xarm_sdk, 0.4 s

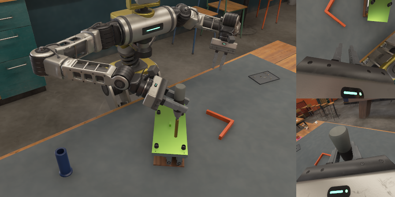R 547 -219 287, 73 60 -34, 63 -77 0, 33. L 347 191 198, 11 -34 -93, -80 -59 12, 21. Base. Camera 998 -710 785, -64 50 -59, 61 79 1
right.set_servo_cartesian([547.1, -218.7, 286.6, -179.2, -70.0, 38.6])
right.set_gripper_position(255)
left.set_servo_cartesian([347.1, 190.6, 197.8, 172.9, -19.7, -51.0])
left.set_gripper_position(162)
base.move(0.0, 0.0, 0.0)

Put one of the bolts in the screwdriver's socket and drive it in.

right.set_servo_cartesian([547.0, -218.6, 287.7, -179.3, -70.0, 38.7])
right.set_gripper_position(178)
left.set_servo_cartesian([360.2, 253.4, 174.7, 166.8, -12.8, -22.0])
base.move(-0.1, 0.0, 0.0)
